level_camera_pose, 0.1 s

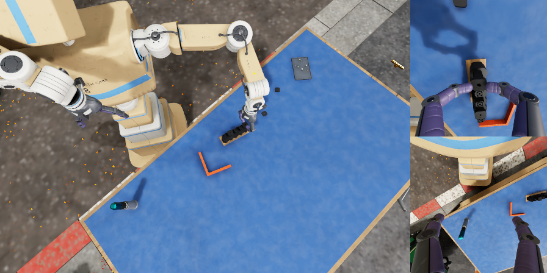R -377 668 255, 0 100 0, 98 0 20, 126, tips 0 -74 146, 0 74 147. L 150 1052 362, -5 99 -14, 47 -10 -88, 21, tips 0 20 129, 0 -18 131. Base. Camera 1136, -5 96 28, 100 5 0
R406667314500600500598500520126t500500500i500500500 L538763341495599486547490412021t500500500i500500500 B500500500

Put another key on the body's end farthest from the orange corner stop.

L538763341493599485547490412006t500497499i500504499
